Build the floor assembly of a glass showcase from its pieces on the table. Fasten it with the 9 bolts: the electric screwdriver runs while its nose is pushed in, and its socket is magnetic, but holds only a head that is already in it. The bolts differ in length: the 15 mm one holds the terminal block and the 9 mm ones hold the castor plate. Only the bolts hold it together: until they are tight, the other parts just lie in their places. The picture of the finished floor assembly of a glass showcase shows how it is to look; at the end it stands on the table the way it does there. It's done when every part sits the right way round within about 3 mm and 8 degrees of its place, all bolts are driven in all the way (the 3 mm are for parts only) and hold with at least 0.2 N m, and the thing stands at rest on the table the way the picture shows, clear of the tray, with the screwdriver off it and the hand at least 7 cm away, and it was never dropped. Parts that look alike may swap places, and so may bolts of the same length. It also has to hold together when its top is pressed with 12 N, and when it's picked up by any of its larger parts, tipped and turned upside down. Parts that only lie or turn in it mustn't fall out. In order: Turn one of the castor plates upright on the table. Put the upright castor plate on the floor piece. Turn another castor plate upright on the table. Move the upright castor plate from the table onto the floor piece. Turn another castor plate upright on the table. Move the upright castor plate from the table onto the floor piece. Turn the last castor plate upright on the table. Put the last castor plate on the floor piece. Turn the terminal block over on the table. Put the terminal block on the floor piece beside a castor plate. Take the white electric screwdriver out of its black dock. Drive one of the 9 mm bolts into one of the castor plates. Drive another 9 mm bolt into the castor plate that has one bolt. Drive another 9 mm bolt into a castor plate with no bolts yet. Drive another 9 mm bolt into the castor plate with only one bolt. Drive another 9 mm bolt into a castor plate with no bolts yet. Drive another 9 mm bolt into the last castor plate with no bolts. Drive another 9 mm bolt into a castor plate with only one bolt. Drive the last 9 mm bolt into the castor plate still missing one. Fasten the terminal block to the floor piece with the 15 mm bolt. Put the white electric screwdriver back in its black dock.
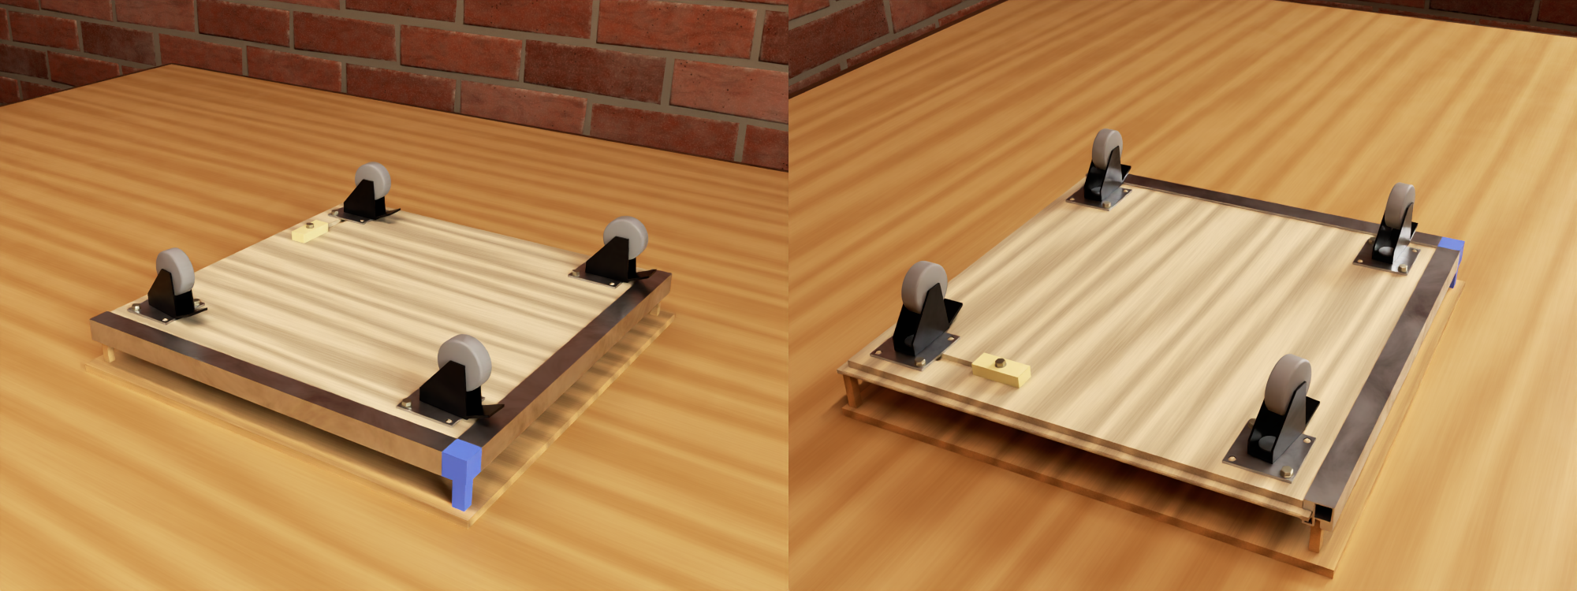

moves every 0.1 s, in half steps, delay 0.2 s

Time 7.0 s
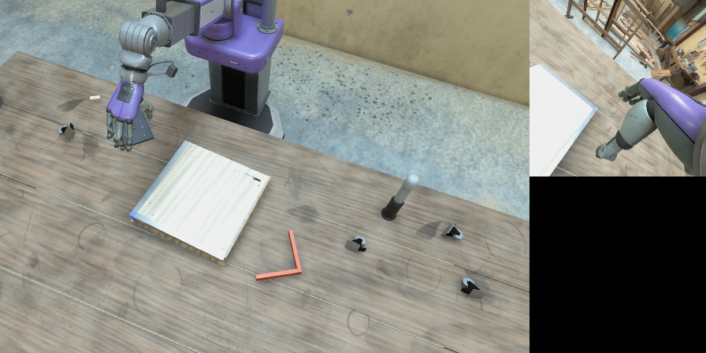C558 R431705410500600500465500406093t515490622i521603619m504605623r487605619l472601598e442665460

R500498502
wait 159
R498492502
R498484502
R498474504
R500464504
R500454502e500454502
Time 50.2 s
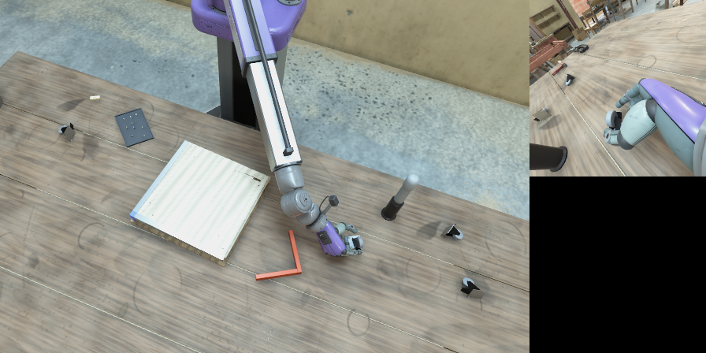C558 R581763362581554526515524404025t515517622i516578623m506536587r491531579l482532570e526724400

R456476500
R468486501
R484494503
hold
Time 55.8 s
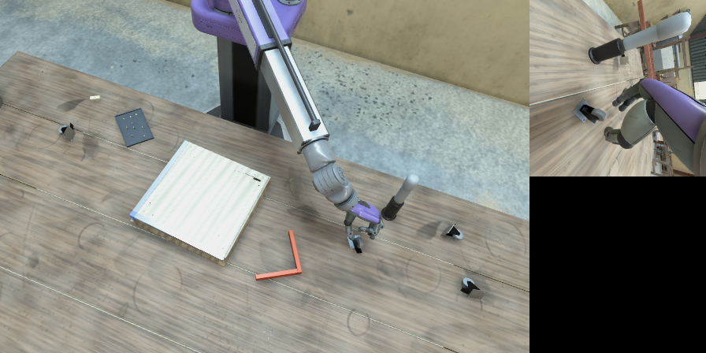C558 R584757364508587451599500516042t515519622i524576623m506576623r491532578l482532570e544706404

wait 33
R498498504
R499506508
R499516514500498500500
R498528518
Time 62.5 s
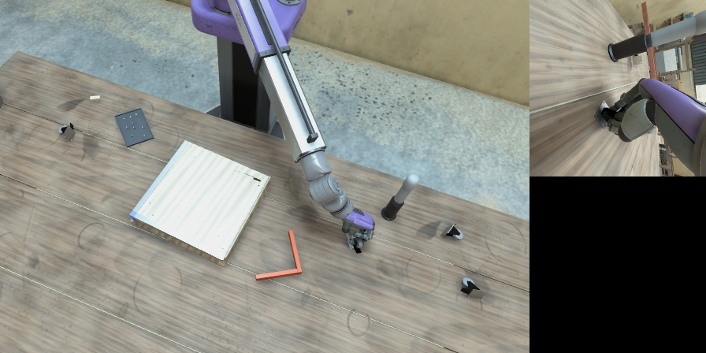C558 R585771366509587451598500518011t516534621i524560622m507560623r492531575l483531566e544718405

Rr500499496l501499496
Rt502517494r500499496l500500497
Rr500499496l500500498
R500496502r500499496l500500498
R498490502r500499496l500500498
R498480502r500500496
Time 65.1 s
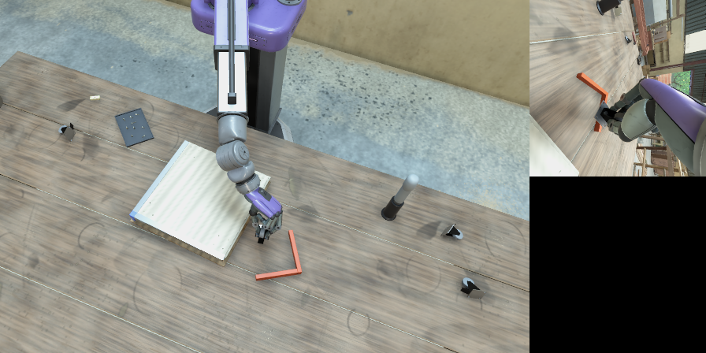C558 R509748362486585449596499472011t516534622i524559622m506560623r492528564l483531556e486699417

R410518494502518502500
R424520496504514502500
R448516500502510500500
R472508502500506500500
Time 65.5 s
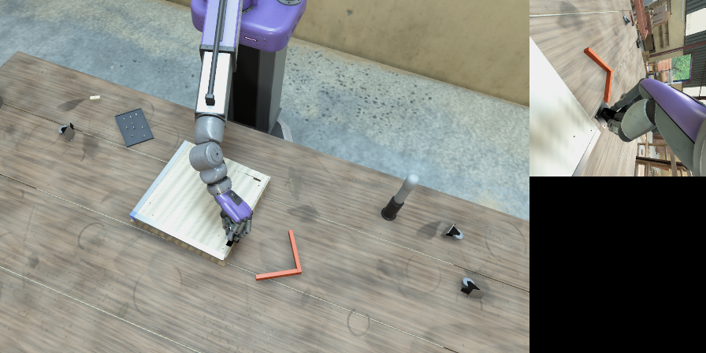C558 R489752360480586453592500460011t516534622i524559622m506560623r492528564l483531556e473701416

hold
R498498502
hold
hold
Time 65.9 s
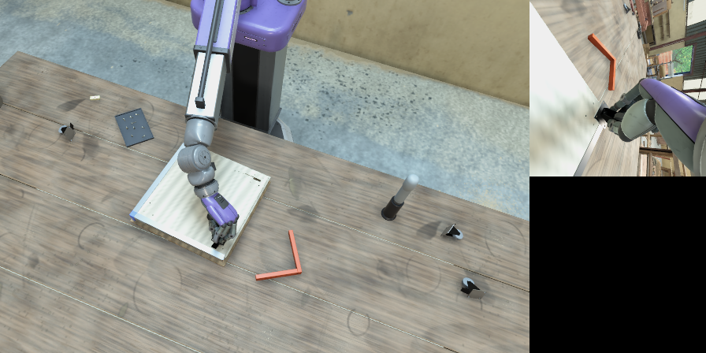C558 R484754360478586454590500457011t516534622i524559622m506560623r492528564l483531556e471703417

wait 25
Ri498492498
hold
hold
hold
hold
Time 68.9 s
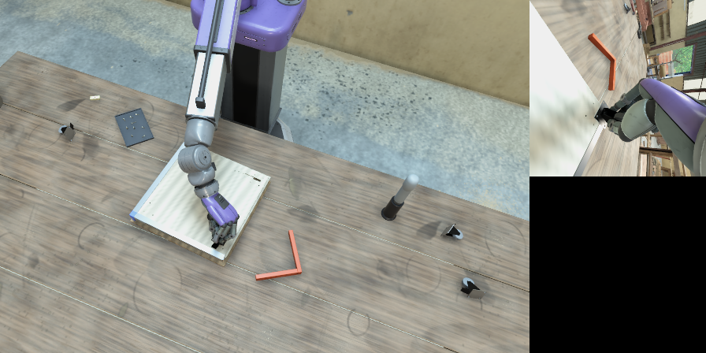C558 R484754360478586454590500457010t516534622i523559622m506560623r492528564l483531556e471703416

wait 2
R500500502
R500510500502502500500
R500518500502504500500
R498522498502504500500
R498520498502504500500
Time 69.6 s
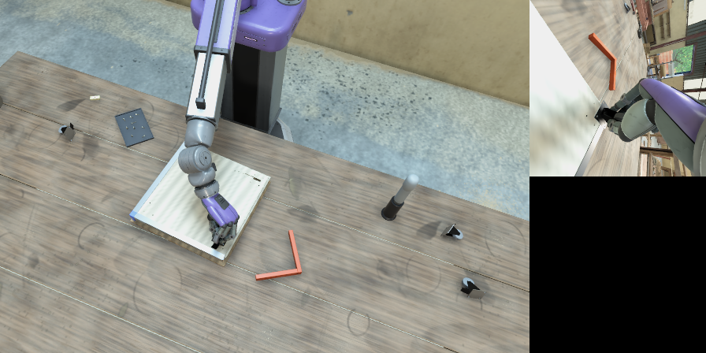C558 R484756360478587455590500456010t516534622i523559622m506560623r492528564l483531556e471704416

R500514500
R500506502
R500504502
hold
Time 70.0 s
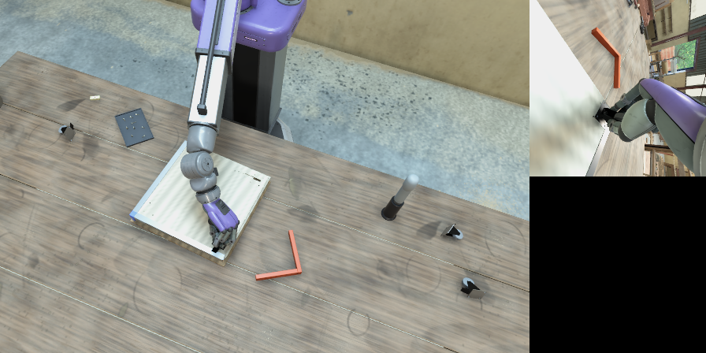C558 R484760359477587457589501454010t516534622i523559622m506560623r492528564l483531556e472707415

R498500502500498498500
hold
R500500502
R500500504500502500500
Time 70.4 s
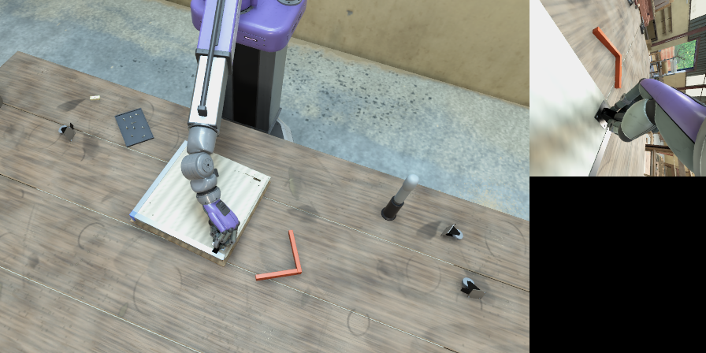C558 R484761359478587457589500455010t516534622i523559622m506560623r492528564l483531556e471708415

R498498504500504500500i499493498
R498498504
hold
R498498502500498500500
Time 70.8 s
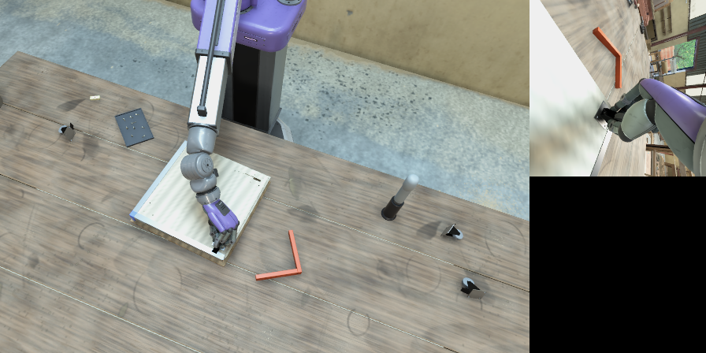C558 R484761359477587457588501453010t515534622i523559622m506560623r492528564l483531556e472708415

R500498502
hold
hold
hold
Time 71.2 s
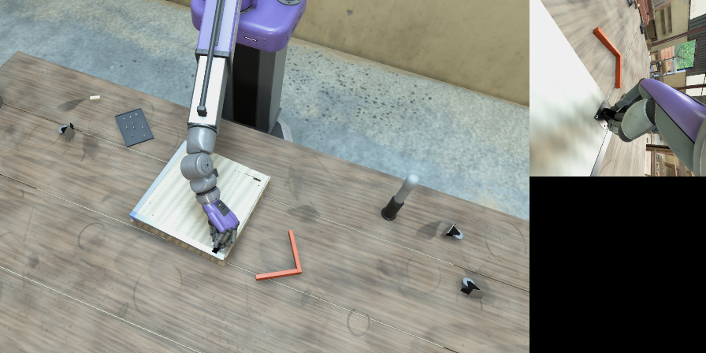C558 R484761359477587457589501454011t515533622i523559622m506559622r492528564l483531556e472708415

R500498502
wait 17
Rt503518493
hold
hold
hold
hold
hold
hold
Rt502515494i499494498m500493497
Rt501506498i500498499m500497499r500500499
Rt500499500i500501500m500501500r500499500l499500500
R500498502r499500500l500500499
Ri500501500m500501500r500501500l501500500
Rt501500500i500501500m500501500r500501500l501500500
Rt500498500i500502501m500503500
Rt500495500i500507501m500506500r500500502l500500502
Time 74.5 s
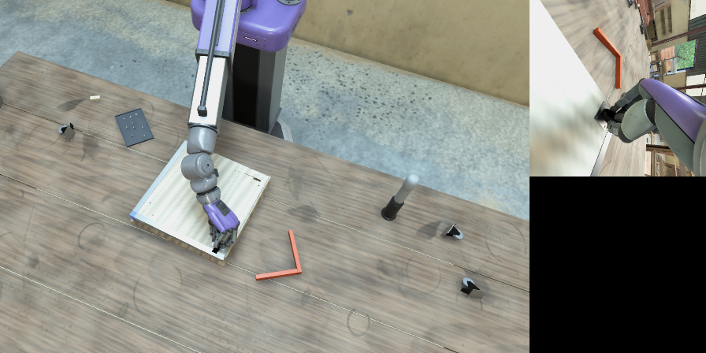C558 R484761359477587457589501454015t515531622i523560622m506561623r492529565l483531556e472708415

Rt500491499i500510500m500509500r500499505l500500508
Rt500490499i500512500m500511500r499501509l500500506
Rt500492500i500511500m500509500l500501509
Ri500505499
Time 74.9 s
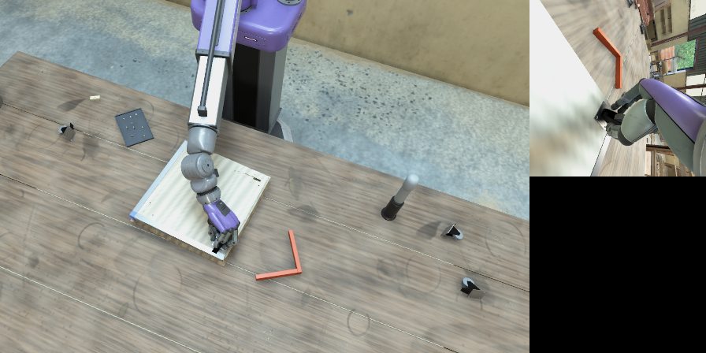C558 R484761359477587457589501454032t515523622i523571624m506570623r492528570l483531562e472708415

Rr500501503l499501505
Rr500501503
Rl500501502
Rr500501502l500501503
hold
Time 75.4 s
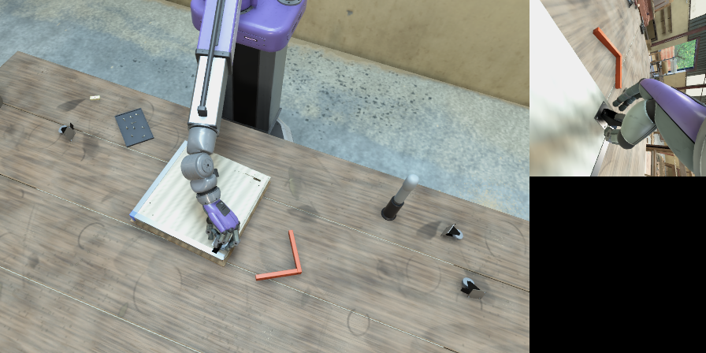C558 R484761359477587457589501454042t515518622i523576623m506576623r491531578l482532569e472708415

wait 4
R500494502
R500490504
R501480508
R503470510
R503458510
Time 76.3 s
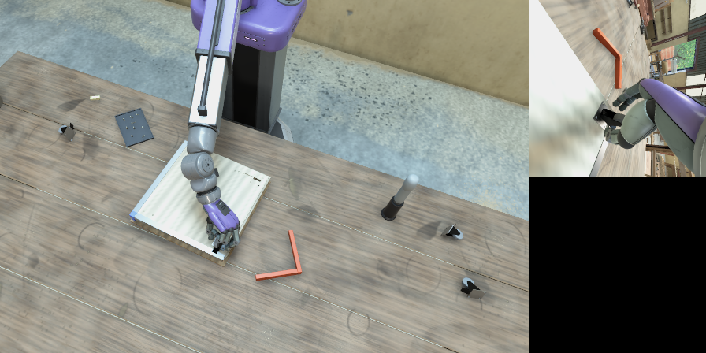C558 R484760360477587457589501454042t515518622i523576623m506576623r491531578l482532570e472707416

R501452508
R494450499
R487450491
R487460487
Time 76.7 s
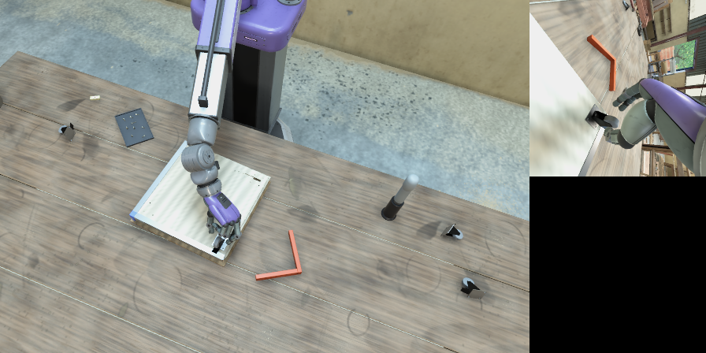C558 R485751361477587457589501454042t515518622i523576623m506576623r491531578l482532570e472699417

R491472489
R492484495
hold
hold
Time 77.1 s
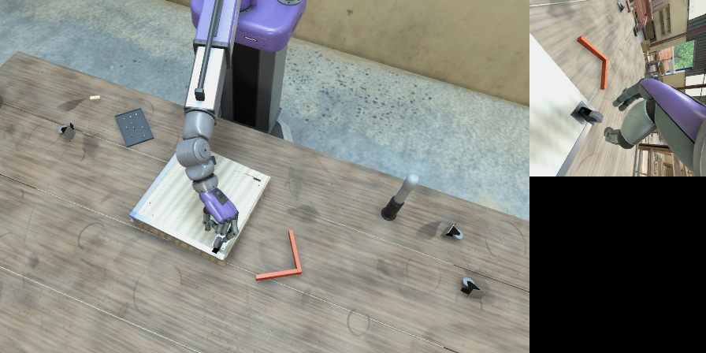C558 R483744358477587457589501454042t515518622i523576623m506576623r491531578l482532570e471694415

R500498502
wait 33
R498502500502500498500
R494506496506498495500
R493510493513496491500
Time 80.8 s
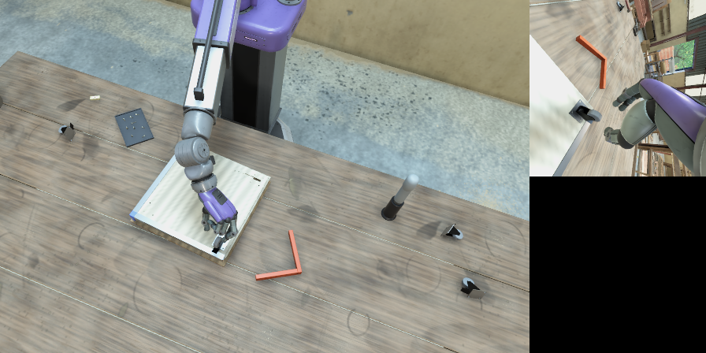C558 R483744358478588458589501454042t515518622i523576623m506576623r491531578l482532570e470694414

R491514493517496491500
R493510493515496491500
R494506498509498493500
R496502500504498496500
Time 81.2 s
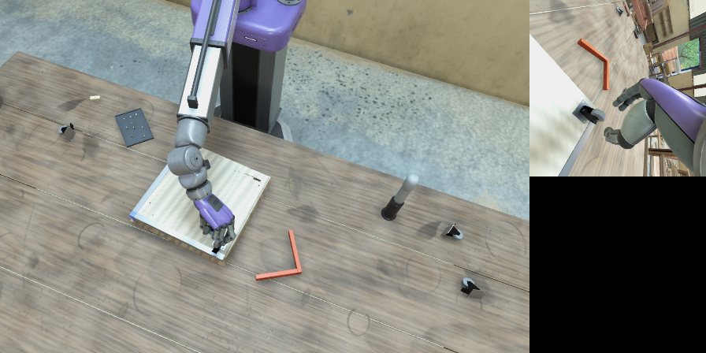C558 R482747357484593466590500457042t515518622i523576623m506576623r491531578l482532570e466695407

hold
R498496502
hold
hold
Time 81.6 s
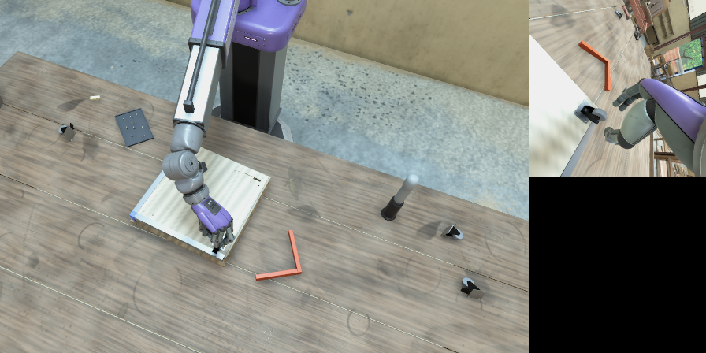C558 R481748356486594468591499457042t515518622i523576623m506576623r491531578l482532570e465695406

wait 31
R500498504
R501504508
R507512515
R510522521
R512530525
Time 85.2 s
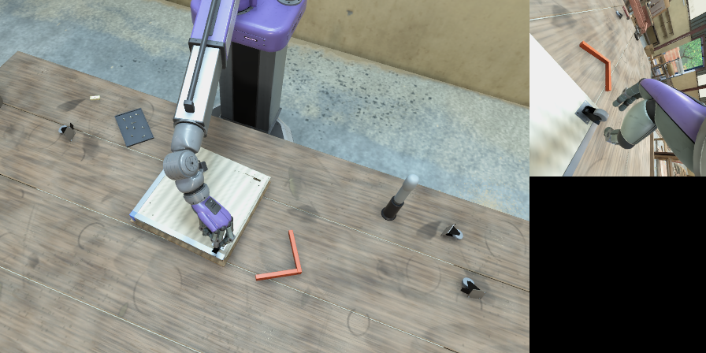C558 R482749358486594468591499457042t515518622i523576623m506576623r491531578l482532570e466696407

R507534517
R499534506
R496530498
R494522496
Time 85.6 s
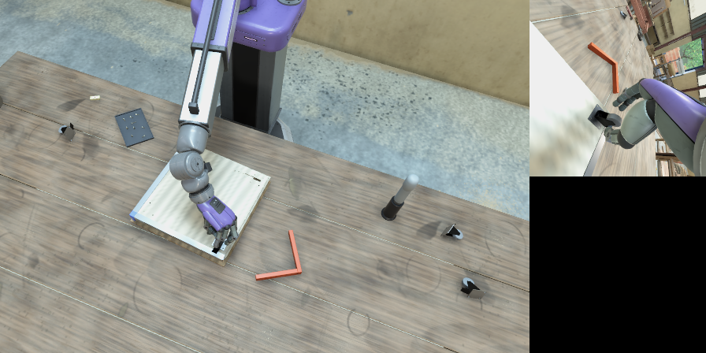C558 R484757361486594468591499457042t515518622i523576623m506576623r491531578l482532570e467703410

R496514498
R498508500
hold
hold
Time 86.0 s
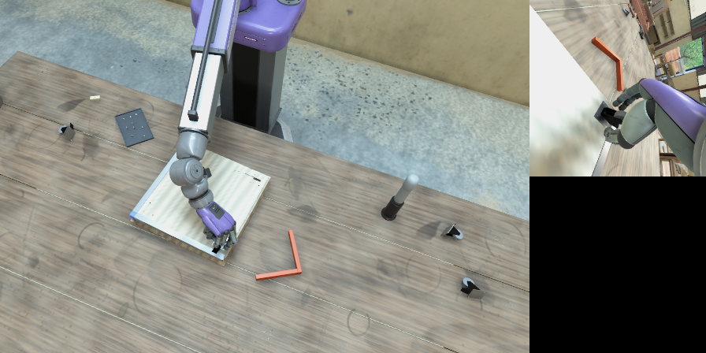C558 R483761360486594468591499457042t515518622i523576623m506576623r491531578l482532570e467706409

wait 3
Rt500502500m500499500
Rt500505500i500496500m500495500
Rt500505500
Rt500505500m500495500
Rt500504500i500497500m500495500
Rt500504500i500497500m500495500
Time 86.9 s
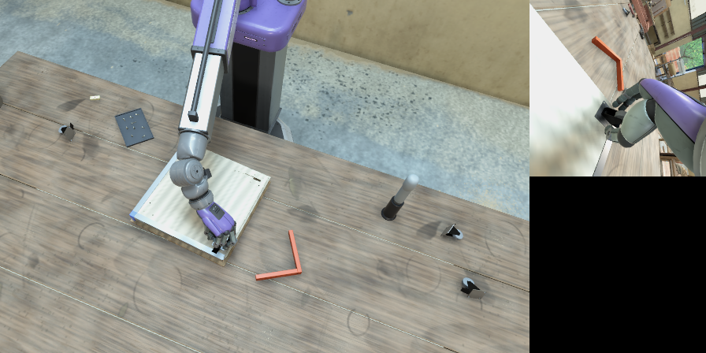C558 R483761360486594468591499457034t515523622i523572623m506571623r491531578l482532570e467706409

Rt500504500i500497500m500495500
Rt500504500i500497500m500495500
Rt500505500i500497500m500495500
Rt500505500i500497500m500495500
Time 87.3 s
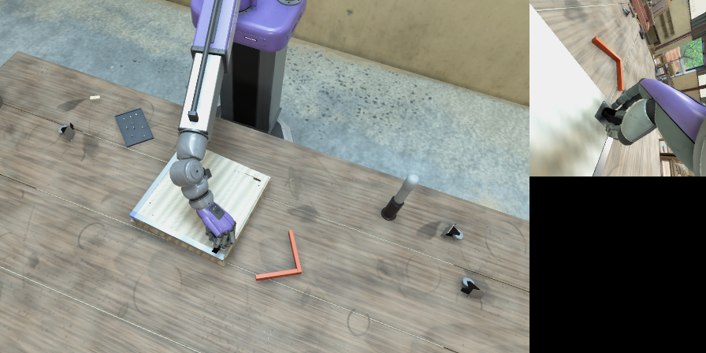C558 R483761360486594468591499457024t515527622i523569623m506565623r491531578l482532570e467706409

Rt500505500i500497500m500500499
Rt500505500i500496500m500501500
Rt500504500
Rt500504500i500496500
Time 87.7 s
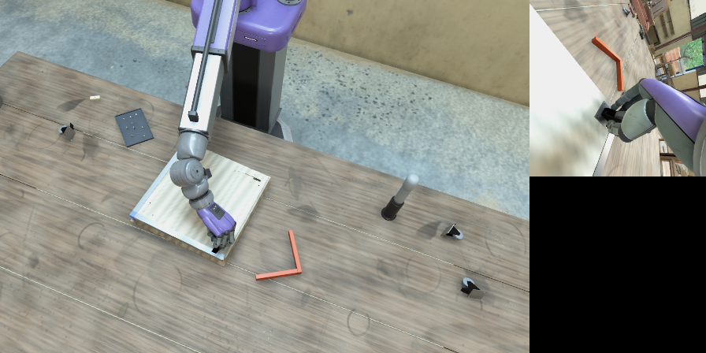C558 R483761360486594468591499458016t515533622i523565623m506563623r491531578l482533570e467706409

Rt500502499i500499500m500498499
Rt501509496i500496499m500494498r500499497l501499498
Rt501515493i499492498m499491496r500499496l501499496
Rt502517493i499491498r500499496l502499496
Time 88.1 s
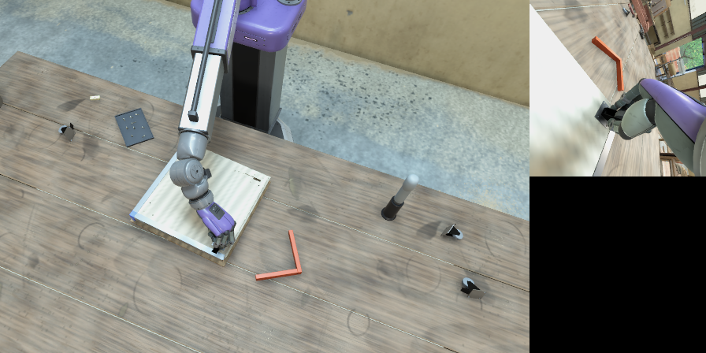C558 R483761360486594468590499457013t515535622i524564623m506564623r491531578l482532570e467706409

Rm499491497r500499496l502499496
Rr500499496l502500496
Rr500499496l501499496
R500494502r500499496l501499496
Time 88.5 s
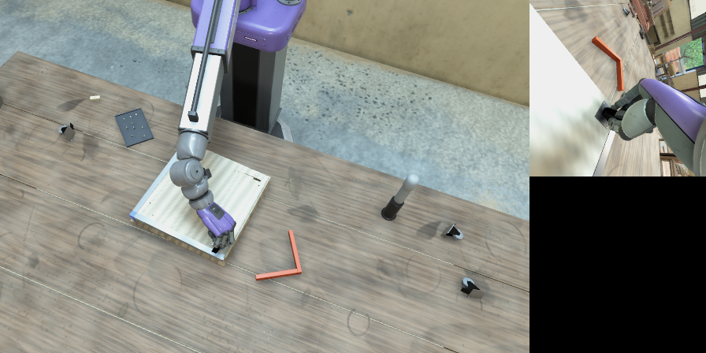C558 R483761360486594468591499457011t515537621i524563623m506563623r492530574l483531565e467706409

R500490502r500499496l500499496
R500480504r500499496
R498470504r500499496
R498466504r500500496l500501499
